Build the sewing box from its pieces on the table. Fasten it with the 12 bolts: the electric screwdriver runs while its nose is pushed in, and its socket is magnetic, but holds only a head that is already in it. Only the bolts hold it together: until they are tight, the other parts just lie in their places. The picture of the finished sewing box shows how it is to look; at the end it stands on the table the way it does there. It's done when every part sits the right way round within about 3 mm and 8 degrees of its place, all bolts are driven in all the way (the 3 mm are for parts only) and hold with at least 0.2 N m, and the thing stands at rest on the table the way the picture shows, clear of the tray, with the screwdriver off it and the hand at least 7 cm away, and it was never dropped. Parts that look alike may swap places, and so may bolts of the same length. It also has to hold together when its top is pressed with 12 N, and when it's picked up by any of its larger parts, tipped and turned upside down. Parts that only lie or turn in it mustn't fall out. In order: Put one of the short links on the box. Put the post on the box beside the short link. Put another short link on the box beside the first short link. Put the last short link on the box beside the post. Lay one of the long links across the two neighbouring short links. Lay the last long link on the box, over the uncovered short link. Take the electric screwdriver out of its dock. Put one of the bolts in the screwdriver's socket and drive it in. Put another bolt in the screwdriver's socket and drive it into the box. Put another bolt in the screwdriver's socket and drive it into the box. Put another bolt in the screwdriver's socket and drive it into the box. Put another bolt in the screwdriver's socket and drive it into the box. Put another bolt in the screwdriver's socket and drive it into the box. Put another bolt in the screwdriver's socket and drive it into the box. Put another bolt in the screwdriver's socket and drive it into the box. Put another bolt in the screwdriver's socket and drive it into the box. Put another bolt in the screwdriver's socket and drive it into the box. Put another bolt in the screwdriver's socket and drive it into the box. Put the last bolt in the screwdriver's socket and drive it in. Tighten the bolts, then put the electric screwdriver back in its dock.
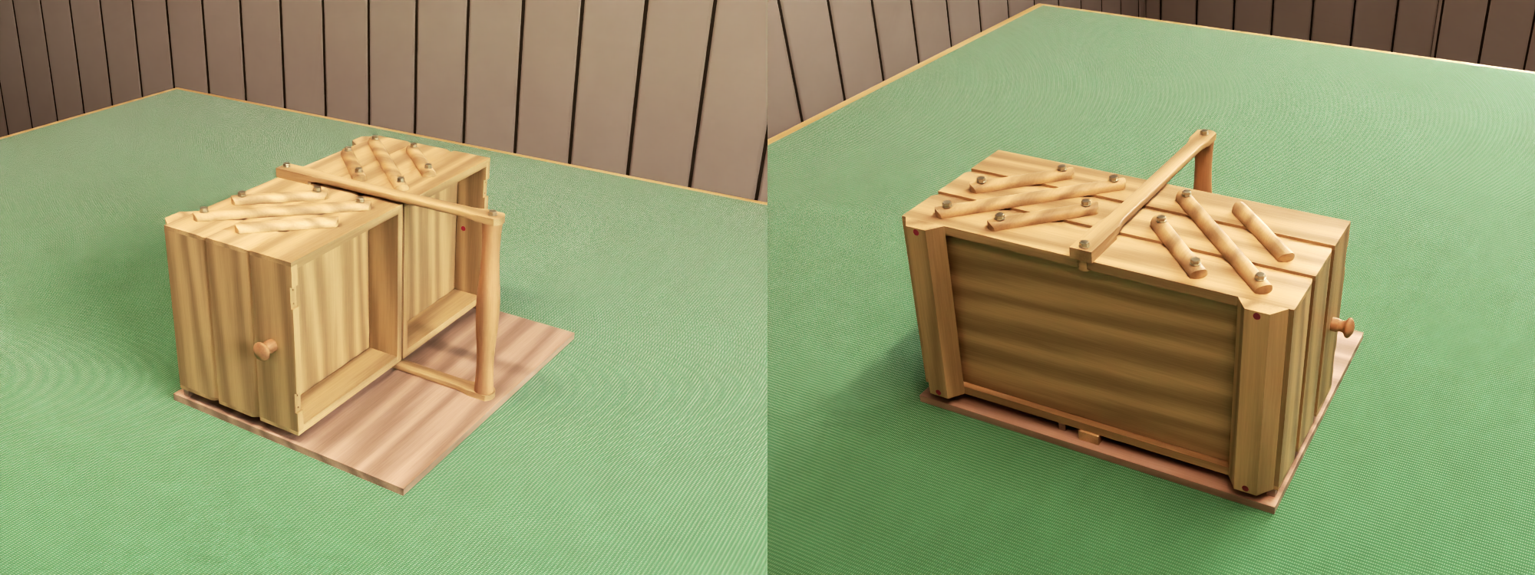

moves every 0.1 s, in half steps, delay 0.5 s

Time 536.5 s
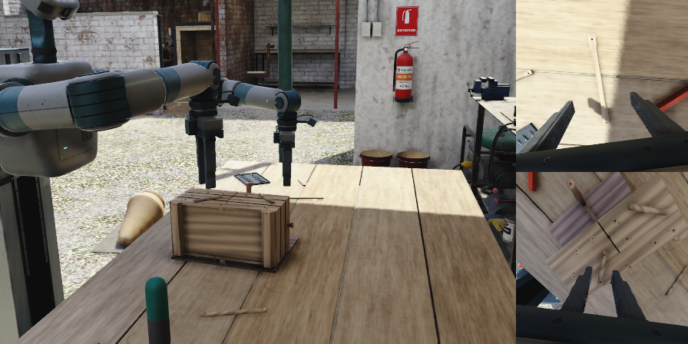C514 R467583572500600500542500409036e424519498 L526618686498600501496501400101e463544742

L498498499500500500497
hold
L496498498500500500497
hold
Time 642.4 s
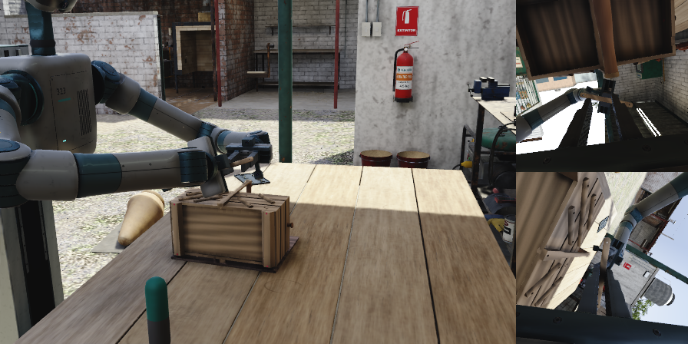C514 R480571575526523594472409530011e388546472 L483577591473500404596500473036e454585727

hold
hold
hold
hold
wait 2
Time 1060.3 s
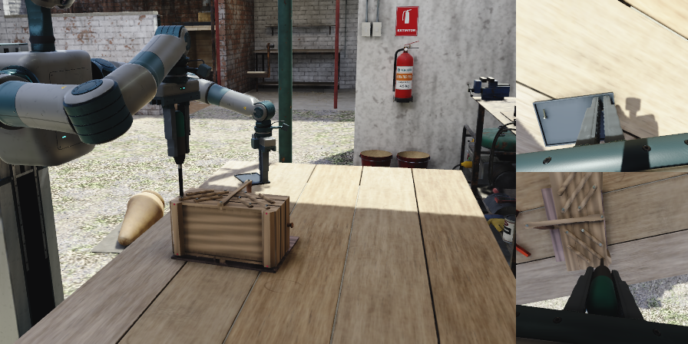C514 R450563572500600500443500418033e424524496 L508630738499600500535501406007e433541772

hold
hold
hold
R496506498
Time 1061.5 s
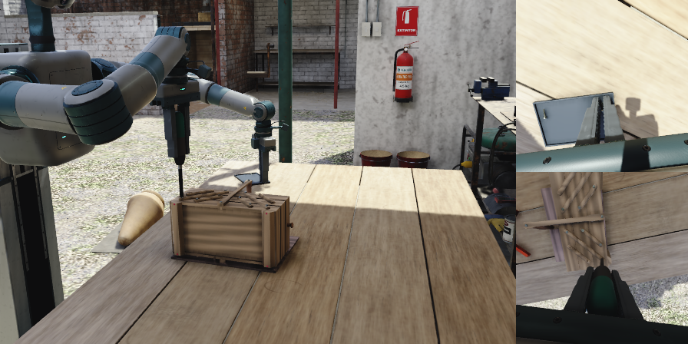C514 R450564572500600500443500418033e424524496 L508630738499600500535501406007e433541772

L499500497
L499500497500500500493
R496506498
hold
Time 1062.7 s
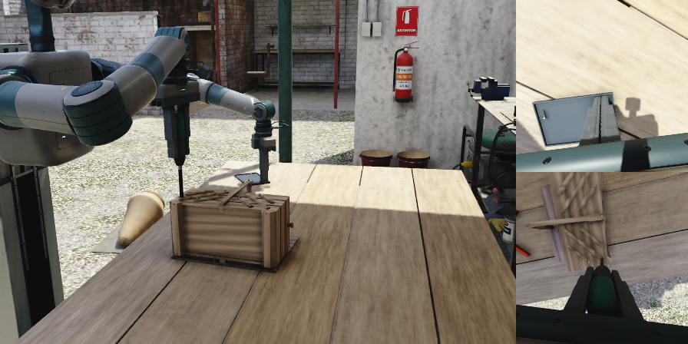C514 R450564572500600500443500418033e424525496 L508630738499600500535500406001e433542772

hold
R499506497
hold
hold
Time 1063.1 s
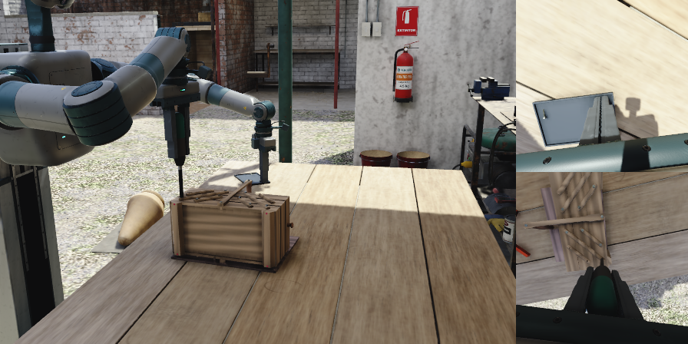C514 R450564572500600500443500418033e424525496 L508630738499600500535501406002e433542772

hold
R496506498 L498500499500500500514
L498500499500500500507
hold
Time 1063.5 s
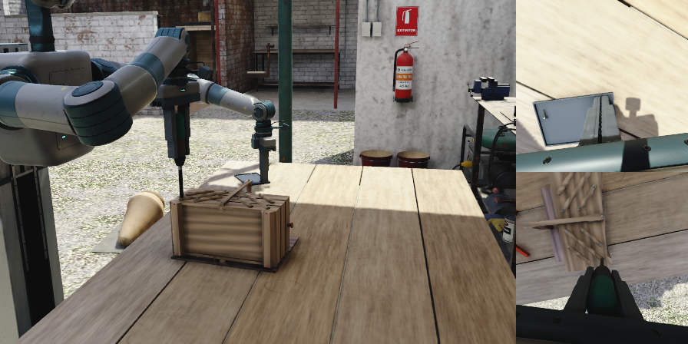C514 R450564572500600500443500418033e424525496 L508630738499600500535500406002e433542772

hold
L498496499
L498484499
R498506499 L498476499
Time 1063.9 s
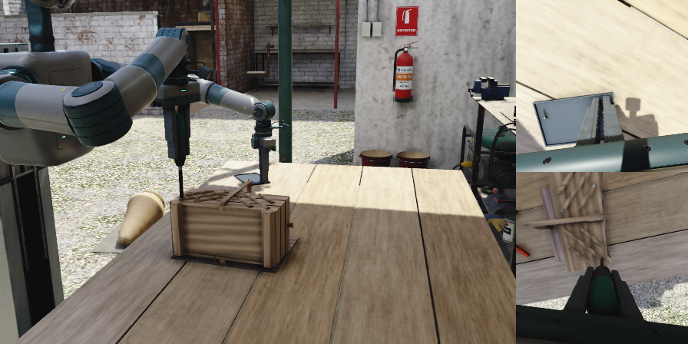C514 R450565572500600500443500418033e423525496 L508630738500600500535500406007e433542772

hold
hold
hold
hold
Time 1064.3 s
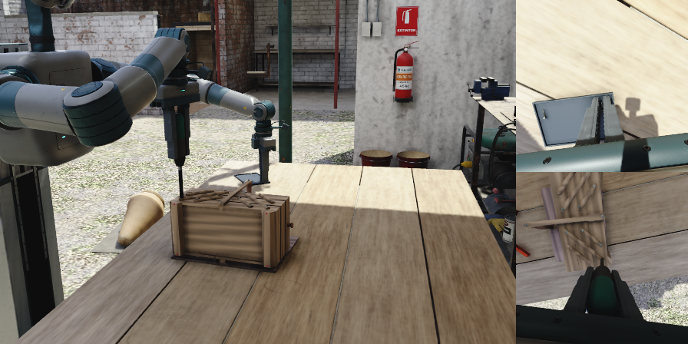C514 R450565572500600500443500418033e423525496 L508630738499600500535500406007e433541772

hold
hold
hold
hold
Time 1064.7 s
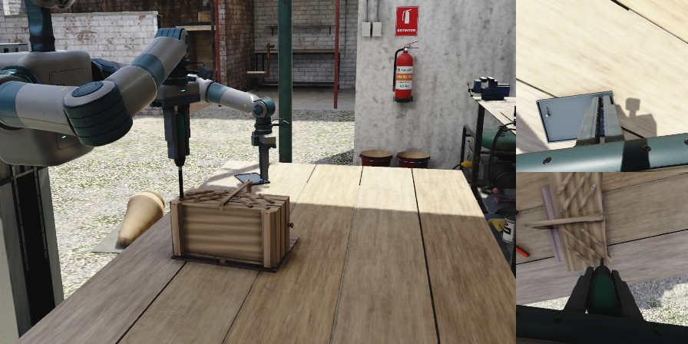C514 R450565572500600500443500418033e424525496 L508628738499600500535500406007e433541772

hold
hold
hold
hold
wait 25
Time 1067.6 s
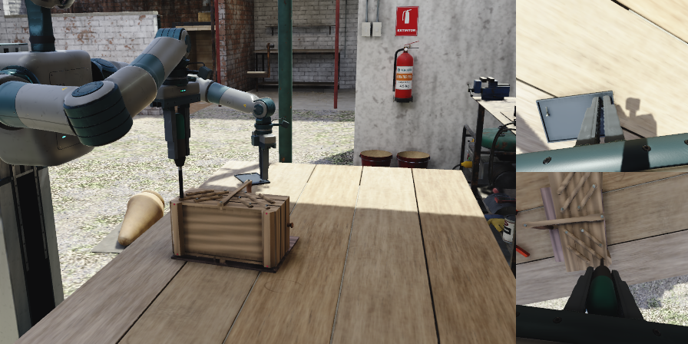C514 R450565572500600500443500418033e424525496 L508628738499600500535500406007e433541772

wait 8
L498500499
L498506499
L496510498
L496512498
L496510498
hold
hold
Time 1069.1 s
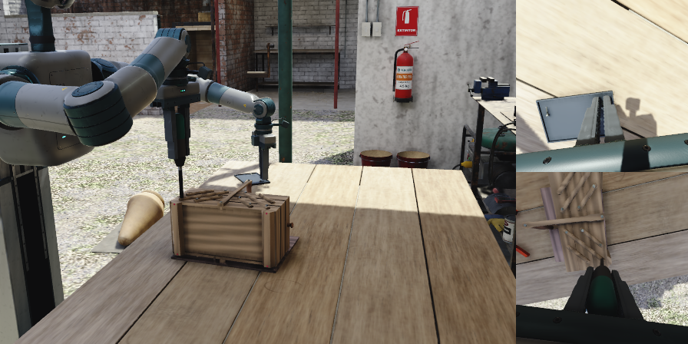C514 R450565572500600500443500418033e424525496 L508628738499600500535500406007e433541772

hold
hold
hold
hold
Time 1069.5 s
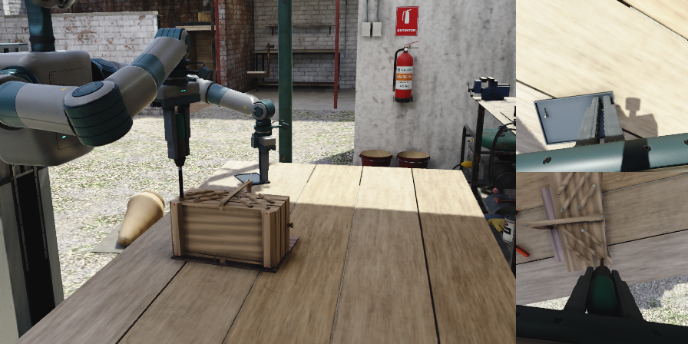C514 R450565572500600500443500418033e424525496 L507630738499600500535500406007e433541772

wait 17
L501500498502500501493
hold
hold
hold
hold
hold
hold
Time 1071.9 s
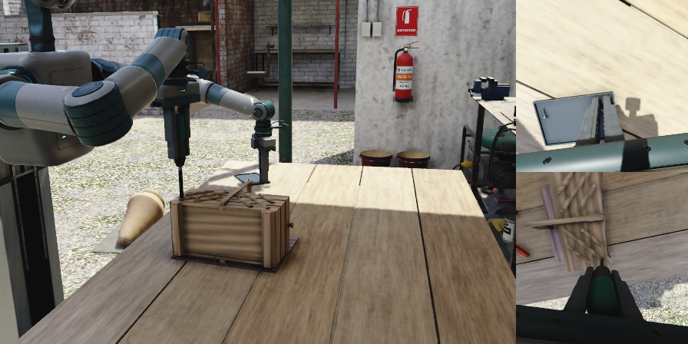C514 R450565572500600500443500418033e424525496 L507630738499600501535501406002e433542772

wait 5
L498494499
L498472499498498499500
L496444494
L493412477490494502500
R497506496 L488398452482488505500
L484402419470480512500
L478418389459474516500
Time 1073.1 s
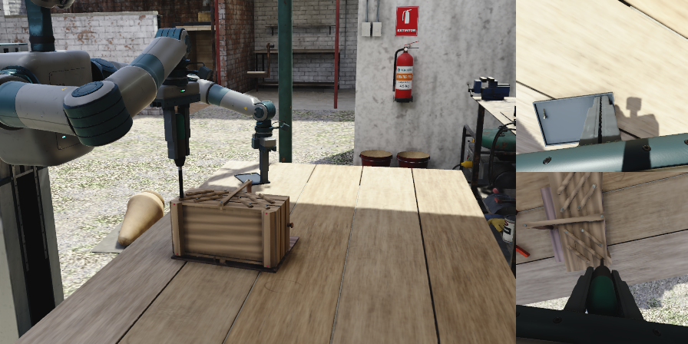C514 R450565572500600500443500418033e424525496 L508630738499600501535501406002e433542772

L476440366452470521500
L473454354448466524500
R498506499 L473464349447466527500
L474466347446466529500e519518483
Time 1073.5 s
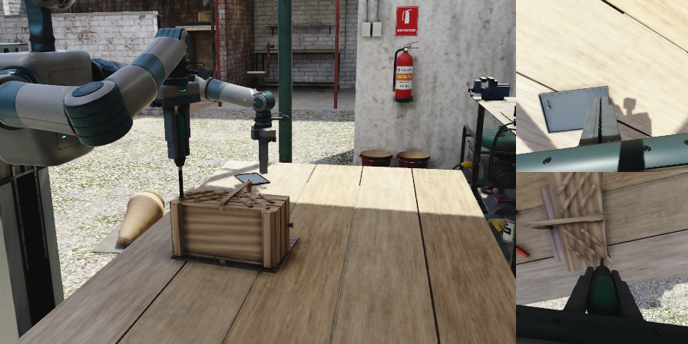C514 R450565572500600500443500418033e423525496 L506615732498600493541494409002e432538773

L476466348446468534500
L478464349447468536500
L476466348448470539500
L475464350449472540500
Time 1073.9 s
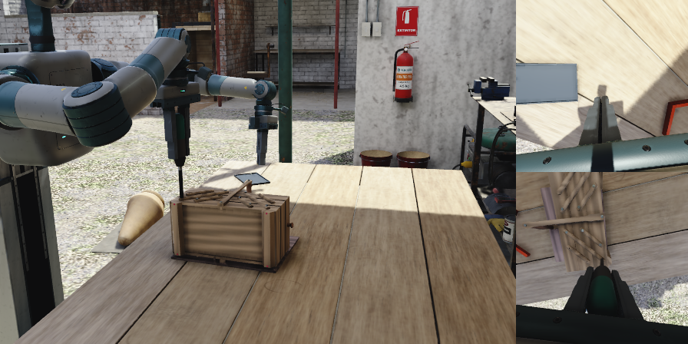C514 R450565572500600501443500418033e423525496 L503608713491595469555479419002e434539772

L474464352449474542500e522544473
L475462354450476543500
L475462354450478544500
L477462355450480547500
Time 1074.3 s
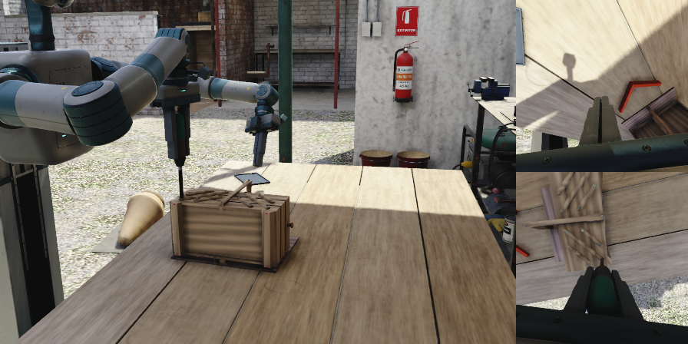C514 R450565572500600500443500418033e424525496 L499603689483579441573470438002e437543769

L477460355450484549500
L478460358452486548500
L478462363456490545500e528576438
L476468371463494540500
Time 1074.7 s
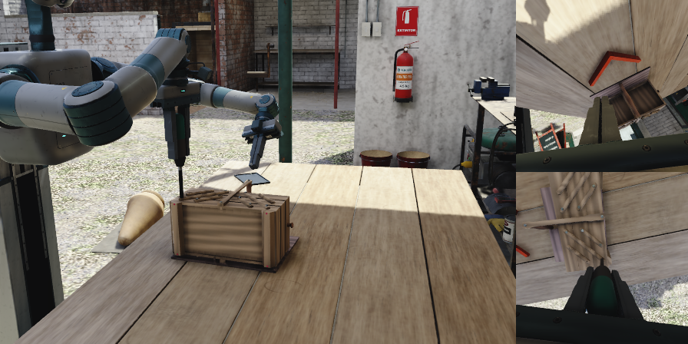C514 R450565572500600500443500418033e424525496 L495596662476552418588476459002e441550764

L477476391473496527500
L480486417486498515500
L487492449
L492496476
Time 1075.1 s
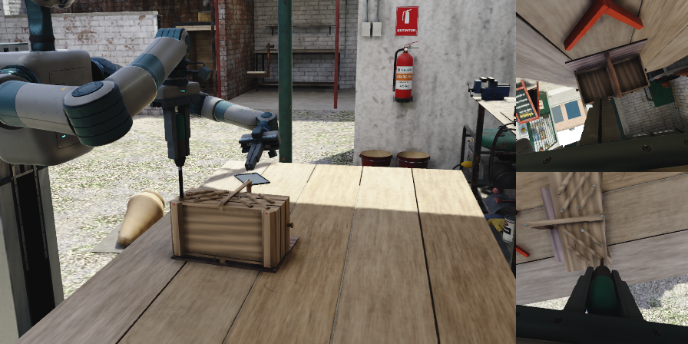C514 R450565572500600500443500418033e424525496 L492591642474525407595489470002e445562756

L495498491
hold
hold
hold
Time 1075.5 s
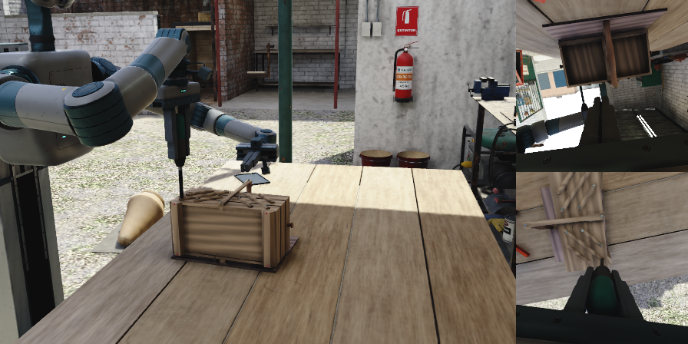C514 R450565572500600500443500418033e424525496 L489587624473507404596500473002e448569749

hold
hold
hold
hold
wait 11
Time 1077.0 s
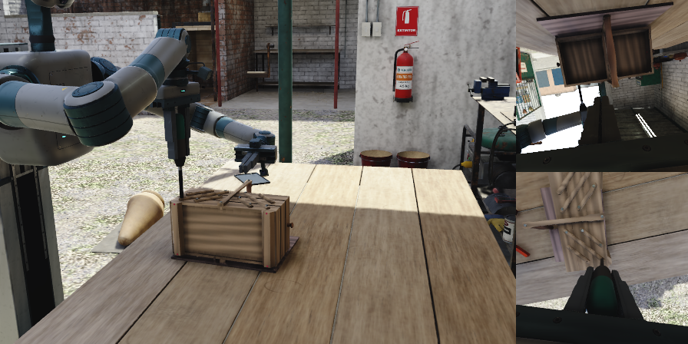C514 R450565572500600500443500418033e424525496 L488587623473507404596500473002e448569748

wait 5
R496490498e497486496
R498466499e492448494
R507444512e497408505
R524430534e509384527
R542434565e525374554
R560456587e541398580
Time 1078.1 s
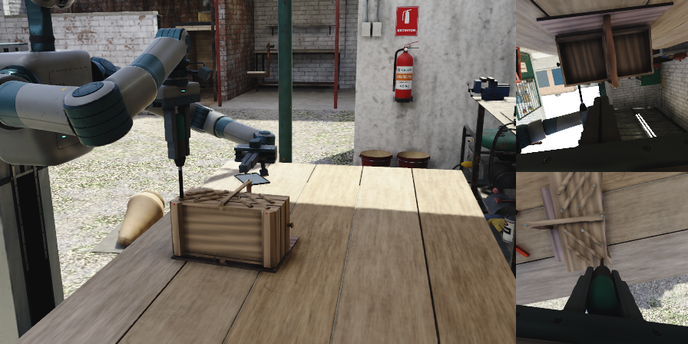C514 R450564572500600500443500418033e424525496 L488587623473507404596500473002e448569748

R574474600
R578484605
R580486606
R579486607
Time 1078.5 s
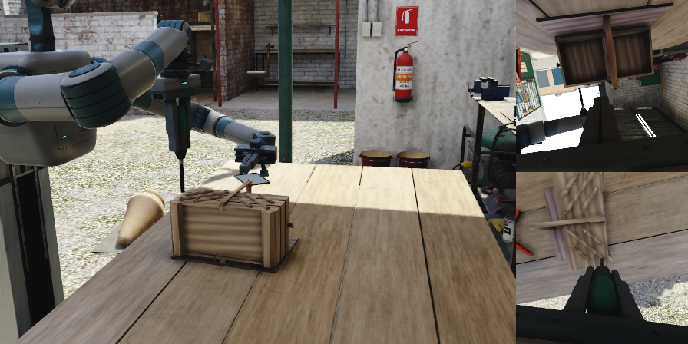C514 R453556576499600500443500418033e425508499 L489587623473507404596500473002e448569748

R579486607e553486619
R578486609
R578486609
R576488608
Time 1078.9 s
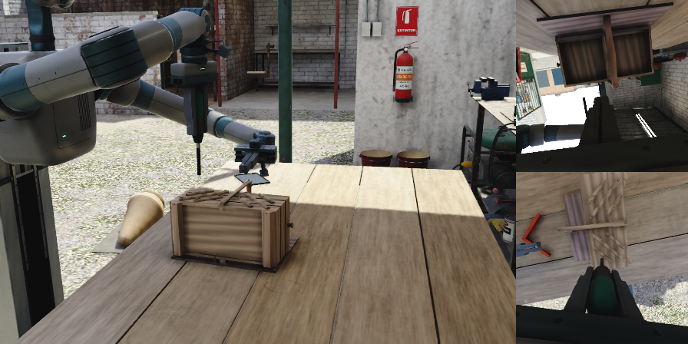C514 R466553593499600500443499418033e434500516 L489587623473507404596500473002e448569748

R563500590
R546516567
R526522537
hold
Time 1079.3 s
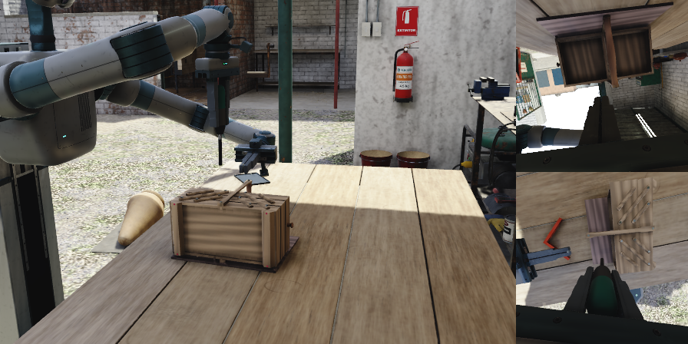C514 R477551608499600500443499418033e442497535 L489587623473507404596500473002e448569748

R501506503
hold
hold
hold
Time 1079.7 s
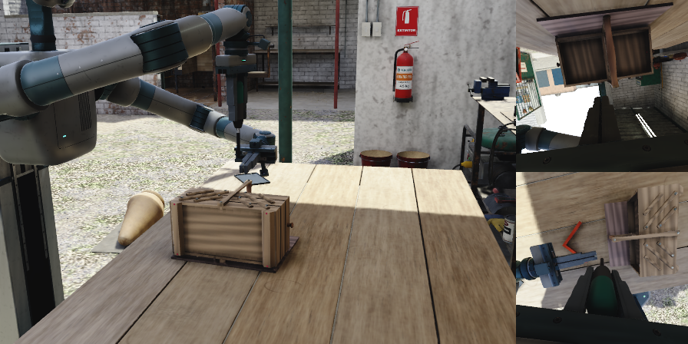C514 R488552623500600500443500418033e446498550 L489587624473507404596500473002e448569748

hold
hold
hold
hold
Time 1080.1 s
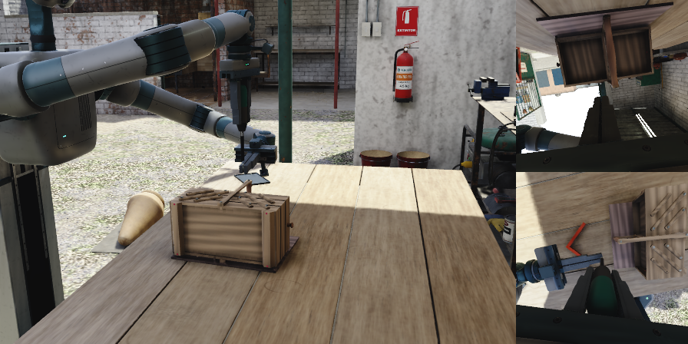C514 R488554624500600500443500418033e446499550 L488587623473507404596500473002e448569748

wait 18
R498502499
R500510500
R500516500
R500516500
R498514499
R496514498
R497514496
R495516496
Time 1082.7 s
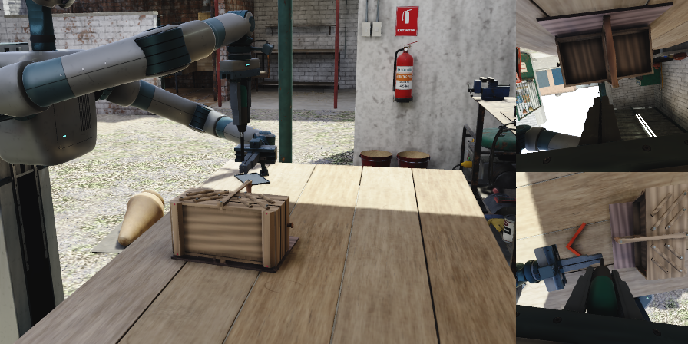C514 R489555624500600500443500418033e446500551 L489587623473507404596500473002e448569748

R498512495
R499510497
hold
R497506501
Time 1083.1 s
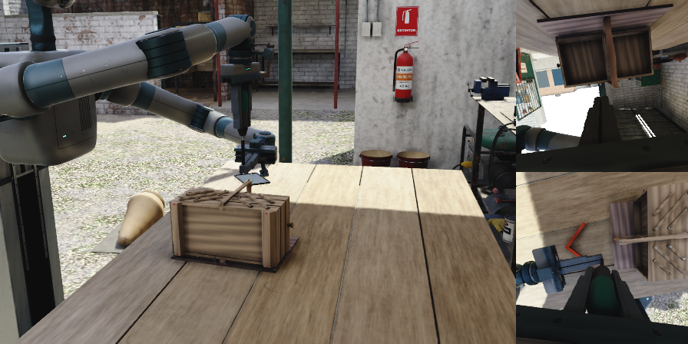C514 R489557624500600500443500418033e447501550 L489588623473508404596500473002e448569748

hold
R494504499 L496492498
R495502497 L496492498497500501500
R495500496
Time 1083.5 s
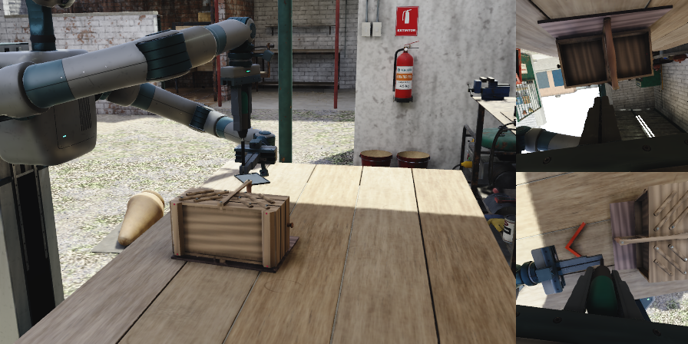C514 R489558624499600501443500418033e447502550 L489588623473508404596500473002e448569748

R497494496
R497490496
hold
R496494498
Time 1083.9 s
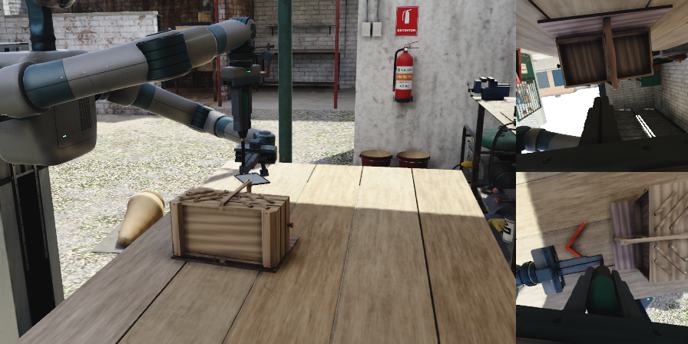C514 R489558624500600500443500418033e447502550 L489588623473508404596500473002e448569748

hold
hold
hold
hold
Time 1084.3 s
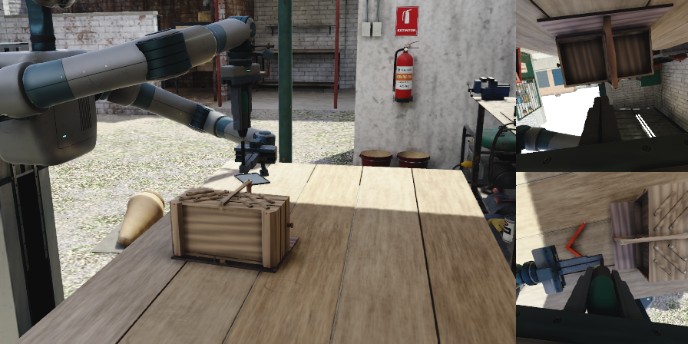C514 R489557624500600501443500418033e447501550 L489587623473507404596501473002e448569748

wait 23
L498498499500500500515
L498498499500500500507
hold
L496498498
L497498501
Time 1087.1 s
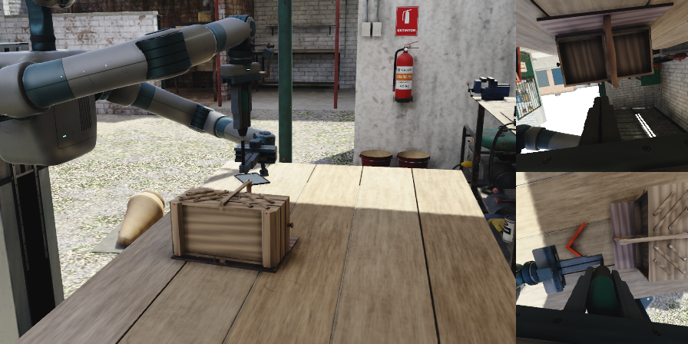C514 R489557624500600501443500418033e447501550 L489587623473507404596501473002e448569748

R496492498 L499498506
R493486492 L501496516
R486472478 L505496531
R473468456 L507498546502500496500
R454474425 L506506561510500489500
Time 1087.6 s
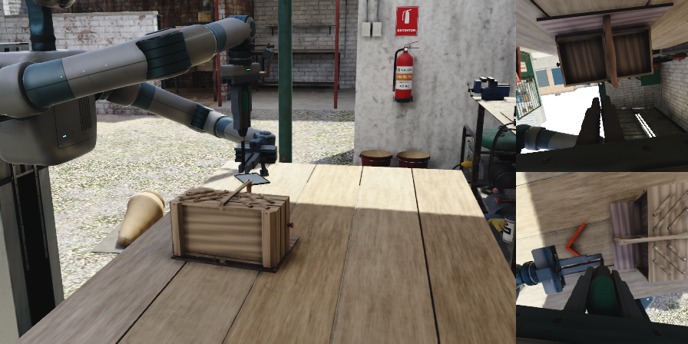C514 R489557624500600500443500418033e447501550 L489587623473507404596501473007e448569748

R441486398 L504514578517502479500
R431496380 L505522600526504468500
R427500376 L504528620534508463500
R427502376 L506530634537510460500e472428558
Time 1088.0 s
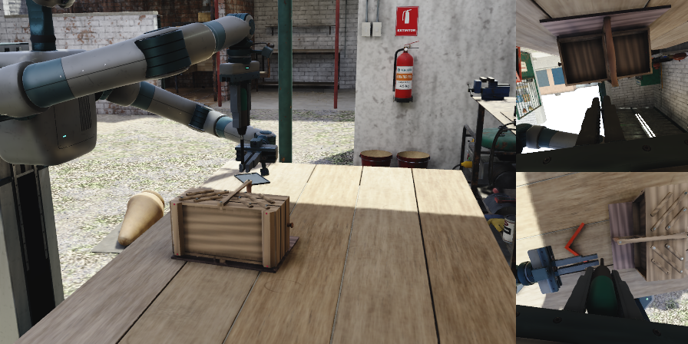C514 R487554620500600500443500418033e446500547 L490587629473507404596500473007e447568750

R432506387e449510391 L506532643538512458500
R447518412 L508532644538514458500
R464526440 L507532646540516459500
L509530647540516459500
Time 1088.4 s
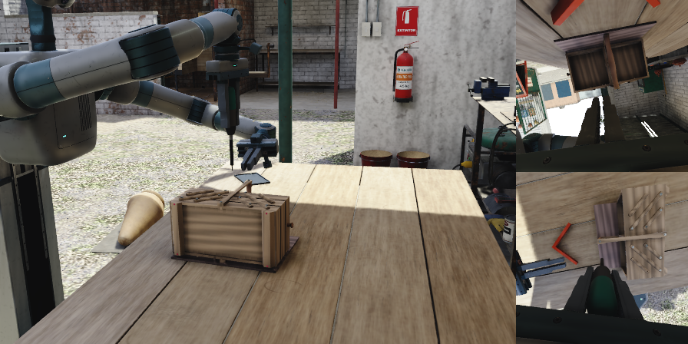C514 R477553602501600501443501418033e440500528 L491591645474525407595488470007e443561758

R493510488 L511530647541518462500
L509528647541520462500
L506528648542522465500
L506526648541524466500
